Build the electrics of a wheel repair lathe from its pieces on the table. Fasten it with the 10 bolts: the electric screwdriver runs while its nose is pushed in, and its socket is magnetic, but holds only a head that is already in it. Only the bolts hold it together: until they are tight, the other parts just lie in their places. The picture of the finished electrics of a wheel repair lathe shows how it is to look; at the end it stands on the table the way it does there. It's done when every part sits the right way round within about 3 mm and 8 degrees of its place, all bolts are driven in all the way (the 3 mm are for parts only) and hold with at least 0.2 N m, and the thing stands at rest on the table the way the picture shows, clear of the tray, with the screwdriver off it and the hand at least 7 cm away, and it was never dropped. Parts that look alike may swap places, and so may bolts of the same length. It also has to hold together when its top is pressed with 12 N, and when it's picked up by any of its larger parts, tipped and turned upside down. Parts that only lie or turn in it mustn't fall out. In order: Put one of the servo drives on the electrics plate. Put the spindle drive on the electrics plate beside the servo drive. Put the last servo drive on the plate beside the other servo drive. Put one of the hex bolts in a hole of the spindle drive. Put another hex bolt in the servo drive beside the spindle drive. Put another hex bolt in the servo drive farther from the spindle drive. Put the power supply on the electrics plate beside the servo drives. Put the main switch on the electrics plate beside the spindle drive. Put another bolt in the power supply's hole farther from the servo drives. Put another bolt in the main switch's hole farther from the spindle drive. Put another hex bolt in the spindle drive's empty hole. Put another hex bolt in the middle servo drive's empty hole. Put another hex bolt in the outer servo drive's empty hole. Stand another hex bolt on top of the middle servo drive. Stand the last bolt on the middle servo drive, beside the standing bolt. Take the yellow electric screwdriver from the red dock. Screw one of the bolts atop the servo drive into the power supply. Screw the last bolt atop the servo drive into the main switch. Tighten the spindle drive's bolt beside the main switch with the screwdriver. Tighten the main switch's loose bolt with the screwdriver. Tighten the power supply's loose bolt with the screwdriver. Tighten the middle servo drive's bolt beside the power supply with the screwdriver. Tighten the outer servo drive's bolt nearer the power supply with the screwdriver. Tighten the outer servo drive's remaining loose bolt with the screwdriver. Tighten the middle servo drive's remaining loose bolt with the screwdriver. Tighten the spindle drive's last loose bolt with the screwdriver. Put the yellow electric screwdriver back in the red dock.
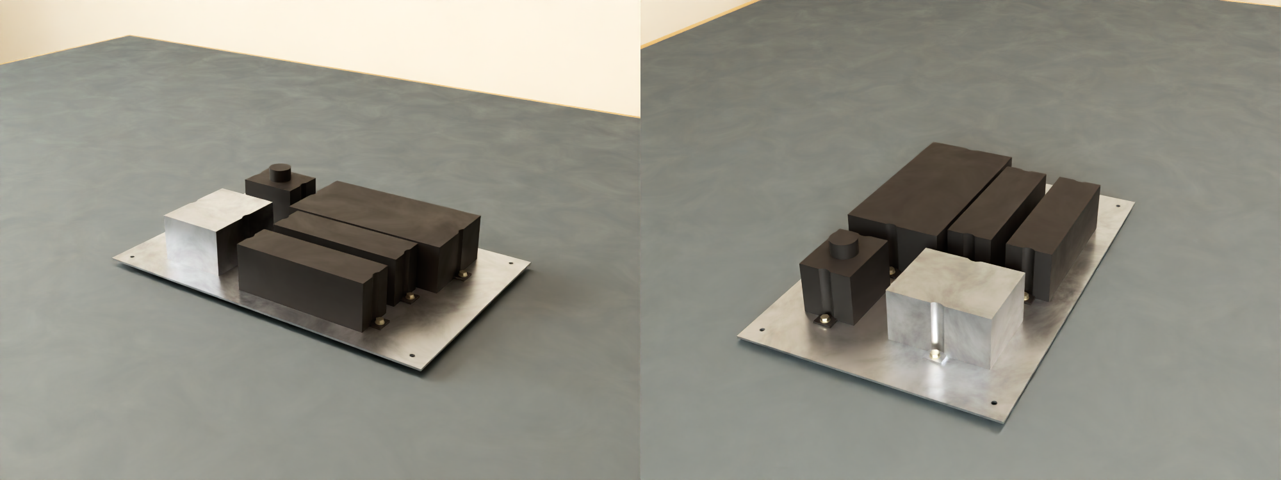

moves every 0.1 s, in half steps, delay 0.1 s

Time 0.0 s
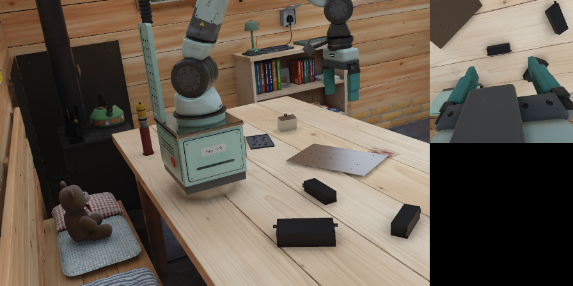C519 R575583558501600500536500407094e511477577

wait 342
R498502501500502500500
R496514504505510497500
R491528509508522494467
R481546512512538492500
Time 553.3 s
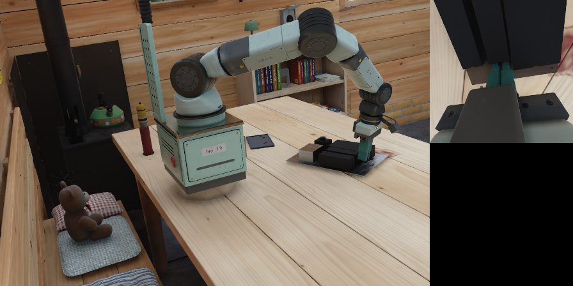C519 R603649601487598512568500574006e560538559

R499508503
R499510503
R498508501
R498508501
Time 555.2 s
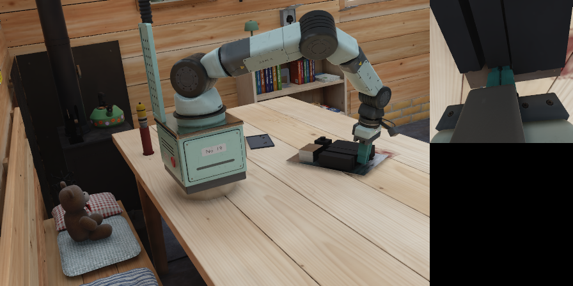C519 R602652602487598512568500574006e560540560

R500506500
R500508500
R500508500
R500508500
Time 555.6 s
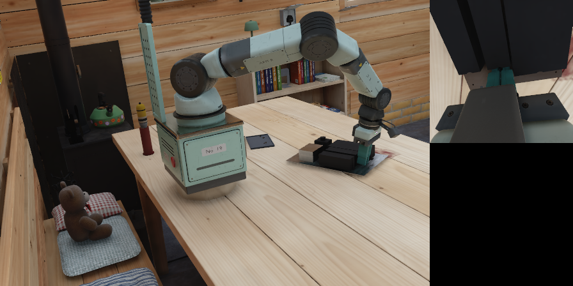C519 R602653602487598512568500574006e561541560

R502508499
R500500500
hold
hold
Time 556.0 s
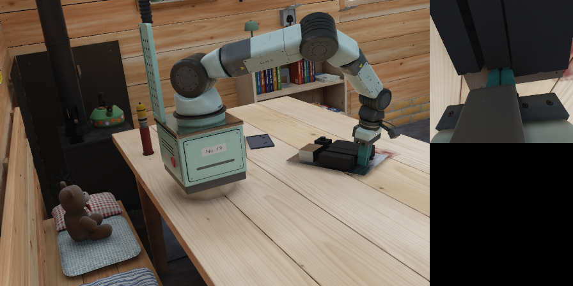C519 R602653602487598512568500574006e561541560

hold
hold
hold
hold
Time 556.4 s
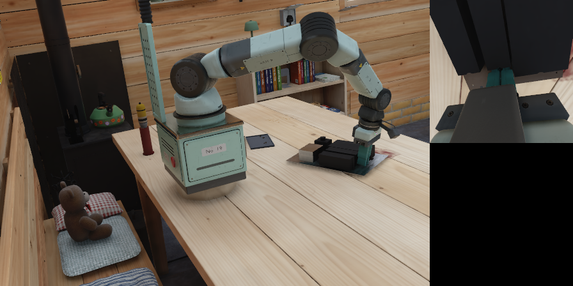C519 R602654602487598512568500574006e561541560

hold
hold
hold
hold
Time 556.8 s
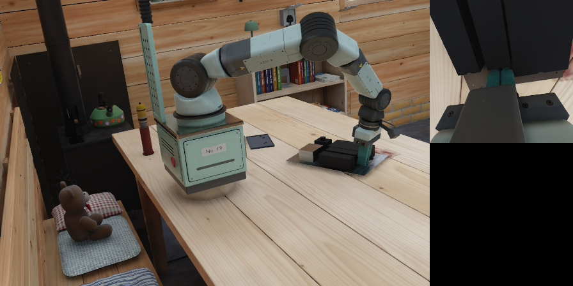C519 R602654602487598512568500574006e561541560

hold
hold
hold
R501500502500500500514
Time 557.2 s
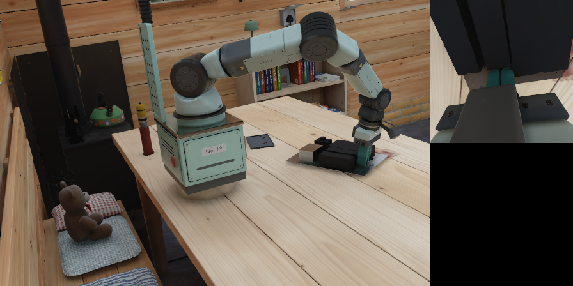C519 R602654602487598512568500574006e561541560

R501500502500500500504
hold
R500496500
R502488499
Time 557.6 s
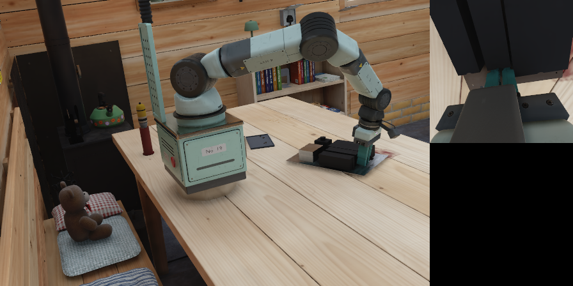C519 R602654602487598512568500574010e561541560

R505476497
R509466496
R508462494
R506464495
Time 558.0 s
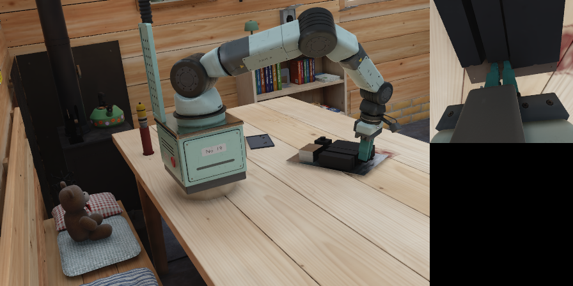C519 R603648601487598512568500574010e560538559

R504476496
hold
hold
R500500500
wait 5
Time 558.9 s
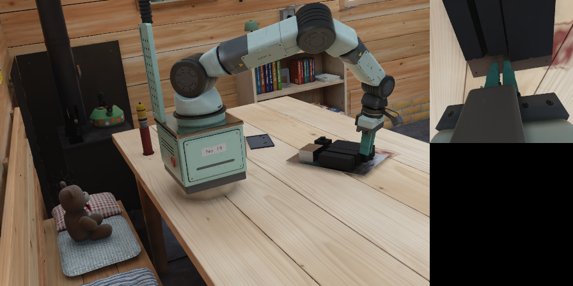C519 R604644600487598512568500574010e559535559

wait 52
R500488500
R498470501501502502500
R490460507497508508500
R477460521493518517500
R465464542488530526520
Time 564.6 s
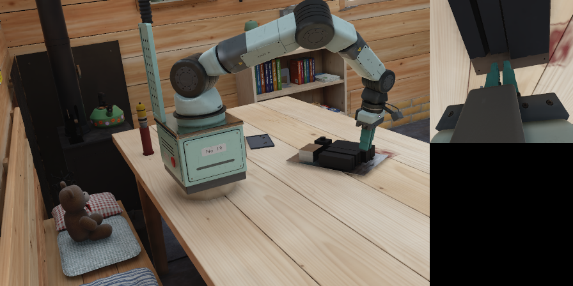C519 R603638601485598512570502572010e558532559

R454472561483542533500
R447480578477546538500
R445488588472546538500
R446492589471546537500
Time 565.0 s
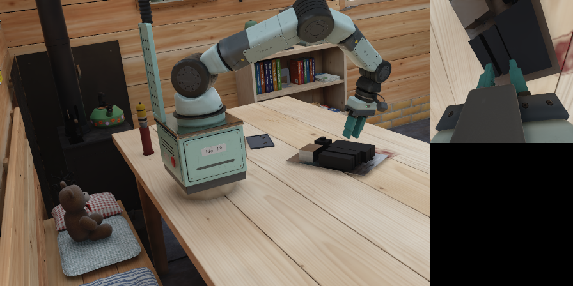C519 R594632614464593507583529547030e560530572

R443492588468546534500
R444492586462546532500e510532578
R443496584460546531500
R439498584459544529500
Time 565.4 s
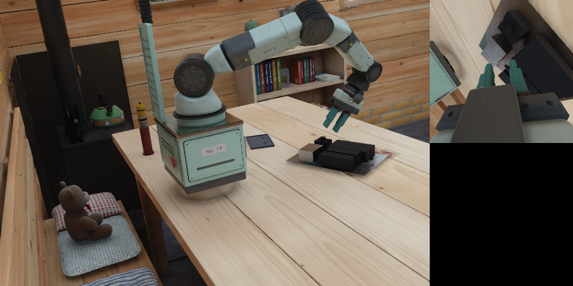C519 R582630633443582501582557506030e563535590

R434498582457542526500
R428498580453542523500
R425496573453540521500
R423496570451540518500
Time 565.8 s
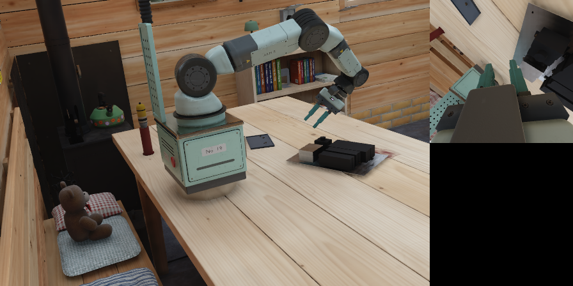C519 R567629651427568498563566460030e563541607

R423502565448540517500
R426508562447538515500
R423516565446536513500
R431528563447534511500
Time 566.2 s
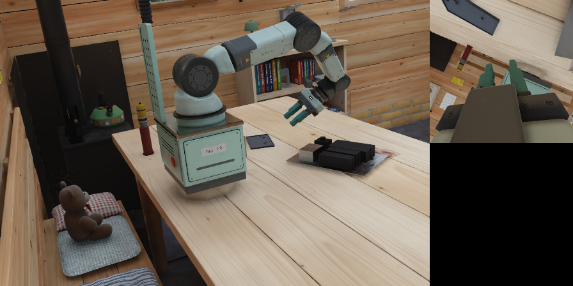C519 R550630666418556496537549421030e559544620

R442542558447532511500
R456550546451528509500
R470550535459522507500
R481544525470516503500
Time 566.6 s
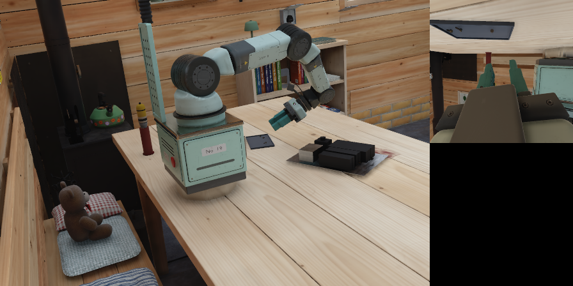C519 R537638679412548496513515402030e554553633

R492538515485508501500
R499526507
R501512502498500501500
hold
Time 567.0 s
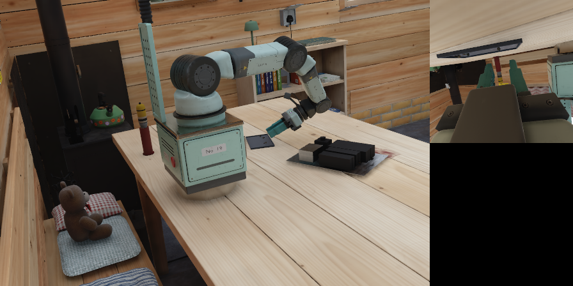C519 R535646683411546495506501400030e552563638

hold
hold
hold
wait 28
R497502499500500500482
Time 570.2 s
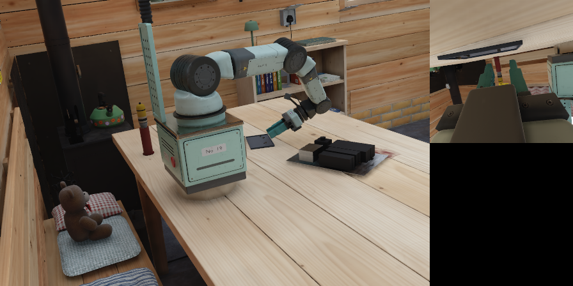C519 R535646683411545495506500400030e552564638

R495504498
R493506499
R494508501500498500500
R494508501
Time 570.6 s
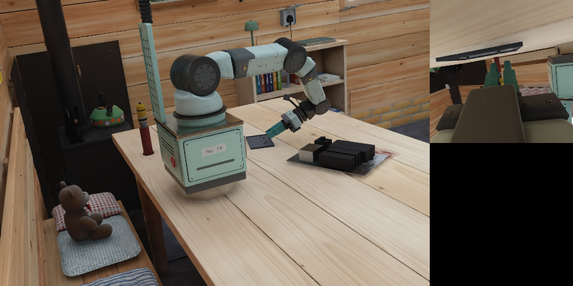C519 R533647683411545495506500400012e552564638

R494508501500498500500
R493508499500498500500
R493508499500498500500
R493508499500498500500
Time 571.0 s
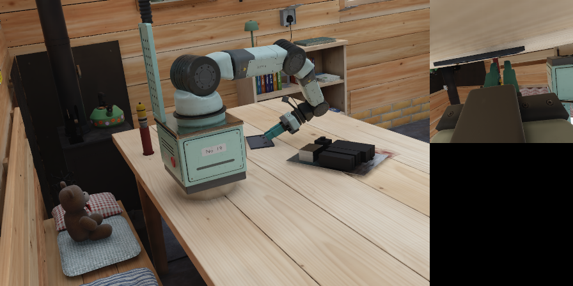C519 R532649683411545493508500400012e551565639

R493506499500498500500
R493506499500498500500
R493508499500498500500
R496510500500498500500
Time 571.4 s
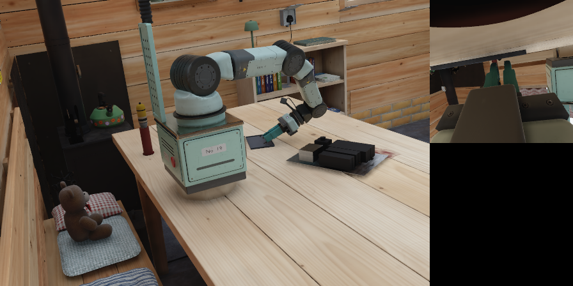C519 R530651682411545492509500400012e550566640

R499506498
R499504498
R500504500
R502506499
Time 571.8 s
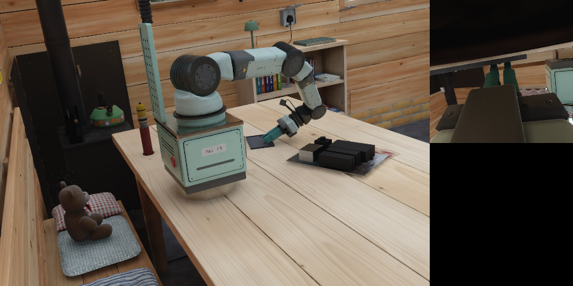C519 R530652682411545491510500401012e550567640

R502506499
R500500500
hold
hold
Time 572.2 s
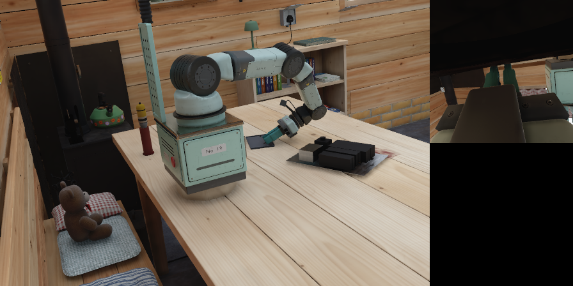C519 R530653682411545491510500401012e550568640

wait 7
R500500500500500500488
hold
hold
hold
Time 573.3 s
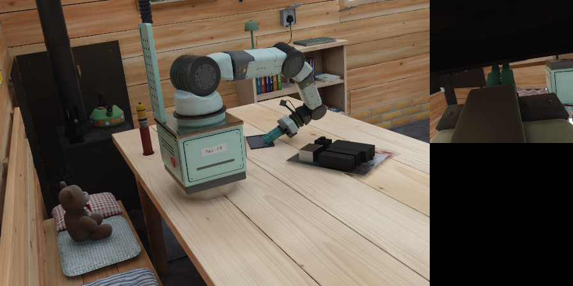C519 R530653682411545491510500401006e550568641

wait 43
R502492499502500499500
R503478496504498498500
R507464492512496496500
R513458482523492493500
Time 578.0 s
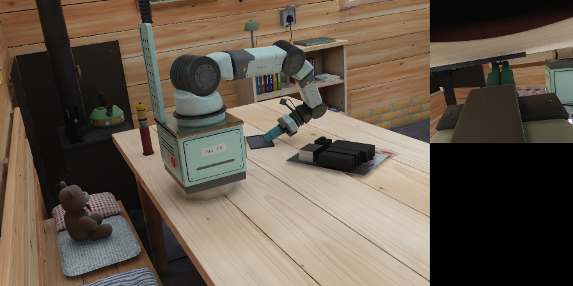C519 R530650682412546491511501401006e551565640

R523454471534488488500
R535448458546482484500
R549450446553476480500
R565460441552472479500
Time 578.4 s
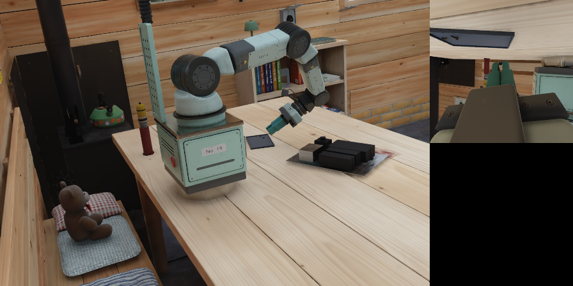C519 R535640676417555496521525405006e555548631

R572476438549470478500
R576490433548468476500
R575500431546466475500
R572504433541464475500
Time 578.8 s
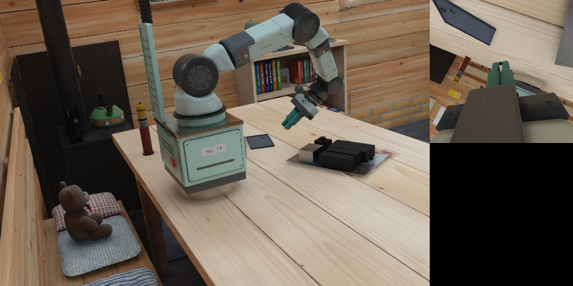C519 R551634661428569503547552429006e559535614

R570504430539462474500
R571500422538460472500
R570498416537456471500
R561500416533454472500
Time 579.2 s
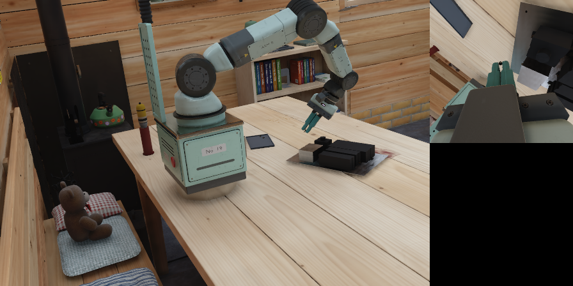C519 R567635645442581508574557464006e561530598

R557502412530452471500
R551504410528452471500
R547504410526452471500e489488414
R544506409523450471500
